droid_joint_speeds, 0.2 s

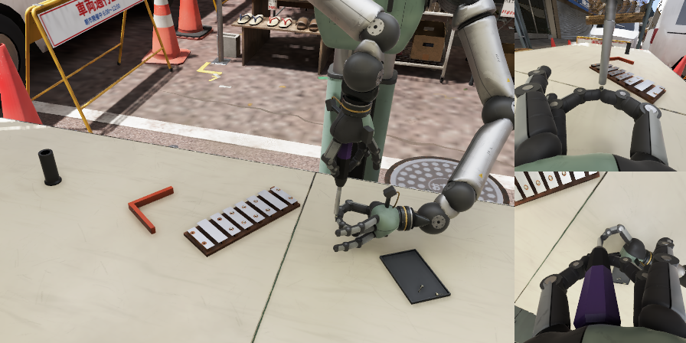R joints 109 -8 -123 63 -71 35 24, 590 23 222, -5 -6 -100, -71 70 -1, 21, tips 0 -22 144, 23 87 142, 0 17 145, -23 78 145. L joints 31 30 -53 66 -28 43 115, 592 20 78, 29 -96 0, -96 -29 0, 0, tips 0 8 128, 23 -78 145, 0 -5 131, -23 -78 145. Torso joints 751. Base. Camera 1503 81 808, -80 -23 -56, -28 96 1

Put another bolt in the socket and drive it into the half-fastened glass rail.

[-0.03, 0.00, -0.01, 0.00, 0.02, -0.03, 0.01, 0.95, 0.000, 0.000, 0.000, 0.000, 0.000, 0.000, 0.000, 0.000, 0.000, 0.000, 0.000, 0.000, 0.00, 0.00, 0.00, 0.00, 0.00, 0.00, 0.00, 1.00, 0.000, 0.000, 0.000, 0.000, 0.000, 0.000, 0.000, 0.000, 0.000, 0.000, 0.000, 0.000, 0.000, 0.000, 0.000, 0.00]
